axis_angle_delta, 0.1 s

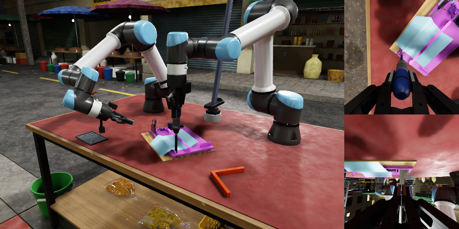R 521 -190 101, -76 44 -48, -50 -86 0, 2. L 529 94 203, 0 0 -100, -99 -15 0, 29. Camera 1262 600 482, -77 -55 -31, -58 81 0

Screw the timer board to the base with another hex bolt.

right gripper: 0.1
left position: 0.0 0.0 -0.3; rotation: 0.12 0.65 -0.75 0.2; gripper: 0.0
